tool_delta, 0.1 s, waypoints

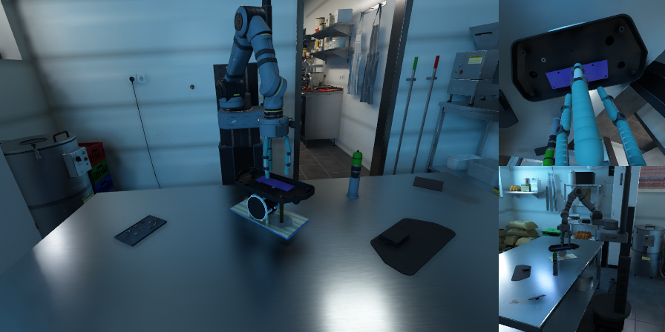R 77 349 811, 1 100 -1, -97 1 22, 71. Base. Camera 512, -2 37 93, 100 5 0

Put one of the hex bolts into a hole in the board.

R500500490499499500500 B500500500
